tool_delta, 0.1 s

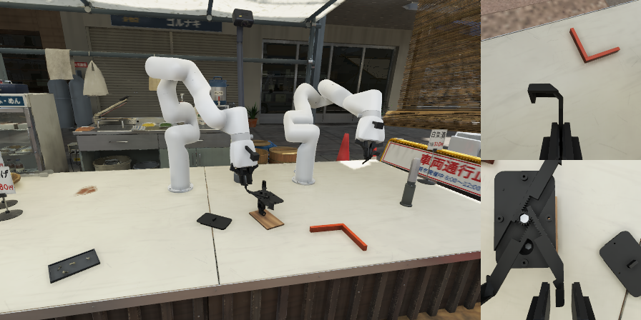R 27 345 885, 14 95 -29, -89 -1 -46, 21. L 527 248 944, -19 83 -52, -97 -9 20, 3. Camera 491, 0 29 96, 100 -2 0

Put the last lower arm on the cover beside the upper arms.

R516502472504499502507 L539531507497503527497
